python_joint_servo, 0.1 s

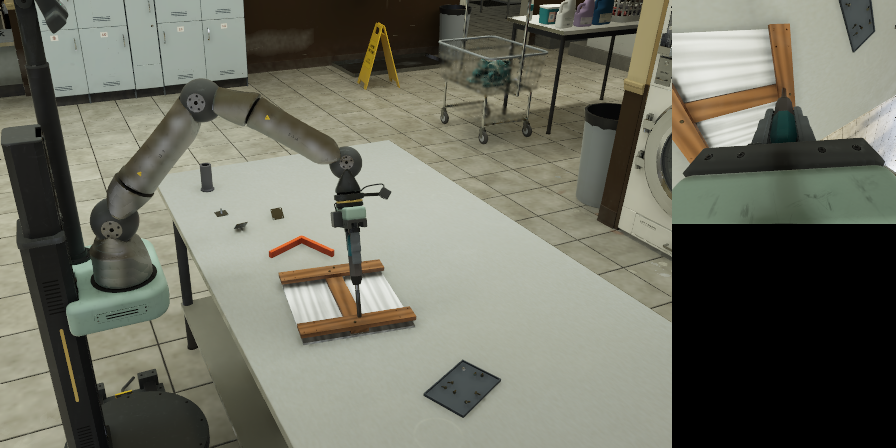R joints 15 33 -17 85 -16 55 -11, 536 -345 158, -7 -40 -91, -15 -90 41, 27. Torso joints 405. Base. Camera -35 -1540 919, 36 82 -45, 92 -40 0
arm.servo_j([0.257, 0.582, -0.303, 1.490, -0.280, 0.968, -0.187])
arm.gripper.move(0.027)
torso.move(0.405)
base.move(0.000, 0.000, 0.000)

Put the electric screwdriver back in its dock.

arm.servo_j([0.251, 0.566, -0.304, 1.500, -0.283, 0.964, -0.182])
arm.gripper.move(0.001)
